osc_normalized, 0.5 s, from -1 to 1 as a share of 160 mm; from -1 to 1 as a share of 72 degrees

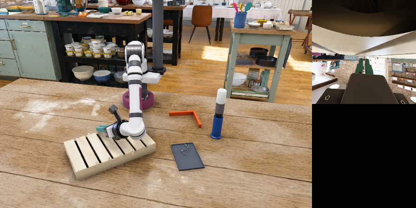R 358 -54 819, -45 -80 -39, 86 -50 3, 6. Camera 1113 360 1376, -86 -20 -47, -23 97 0

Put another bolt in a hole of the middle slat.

[0.005, 0.003, -0.036, 0.000, 0.000, 0.000, 1.00]
